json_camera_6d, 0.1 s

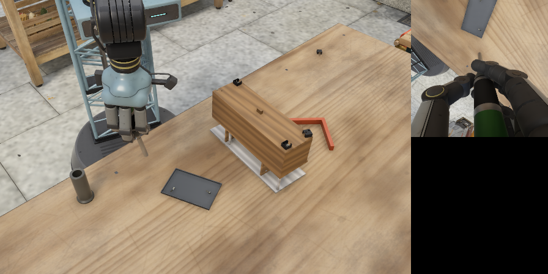R -170 -26 896, -7 67 74, -6 74 -67, 19, tips 0 -17 176, 30 -6 173, 0 25 178, -30 -5 174. Base. Camera 1638, 0 -71 -71
{"arm": {"position": [-0.170, -0.026, 0.896], "rotation": [0.996, 0.091, 0.007, -0.062, 0.740, -0.670], "gripper": 0.019, "thumb": [0.000, -0.017, 0.176], "index": [0.030, -0.006, 0.173], "middle": [0.000, 0.025, 0.178], "ring": [-0.030, -0.005, 0.174]}, "base": [0.000, 0.000, 0.000]}

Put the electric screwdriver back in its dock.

{"arm": {"position": [-0.222, -0.024, 0.898], "rotation": [0.993, 0.087, 0.076, -0.007, 0.707, -0.708], "gripper": 0.004, "thumb": [0.000, -0.005, 0.171], "index": [0.030, -0.006, 0.173], "middle": [0.000, 0.005, 0.170], "ring": [-0.030, -0.005, 0.174]}, "base": [0.000, 0.000, 0.000]}
